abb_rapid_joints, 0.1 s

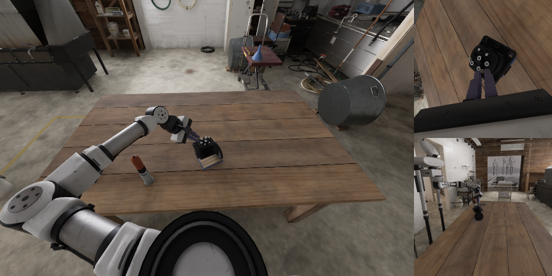R joints -75 86 93 111 68 59 -93, 717 24 949, 17 -60 -78, -86 29 -41, 8. Torso joints 683. Base. Camera 249 -4 1472, 67 -3 -75, -5 -100 0
MoveAbsJ [-75.2,86.2,93.2,110.7,68.1,59.5,-92.5], vmax, fine, tool0;
g_MoveTo 8.0;
Set_torso [682.9];
Set_base [0.0,0.0,0.0];

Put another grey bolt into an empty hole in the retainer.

MoveAbsJ [-75.2,86.1,93.5,110.7,68.4,59.2,-92.6], vmax, fine, tool0;
g_MoveTo 0.2;
